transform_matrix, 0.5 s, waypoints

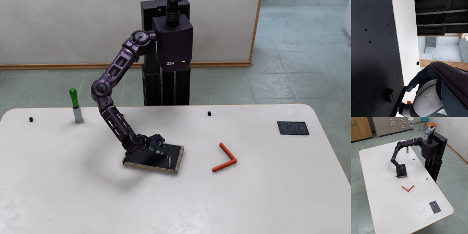R 434 -144 74, 26 66 -71, -92 40 3, 13, tips 13 22 104, 13 57 105, 5 37 60, -8 34 55, -18 33 49. Base. Camera 1599 -385 1328, -73 19 -66, 24 97 1
matrix: -0.305 -0.915 0.263 0.434 -0.639 0.401 0.656 -0.144 -0.706 0.032 -0.707 0.074; gripper: 0.013; thumb: 0.013 0.022 0.104; index: 0.013 0.057 0.105; middle: 0.005 0.037 0.060; ring: -0.008 0.034 0.055; little: -0.018 0.033 0.049
base: 0.000 0.000 0.000

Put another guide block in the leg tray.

matrix: -0.305 -0.916 0.262 0.427 -0.638 0.401 0.657 -0.146 -0.707 0.033 -0.707 0.088; gripper: 0.014; thumb: 0.013 0.021 0.105; index: 0.012 0.058 0.106; middle: 0.005 0.037 0.062; ring: -0.008 0.033 0.055; little: -0.018 0.033 0.050
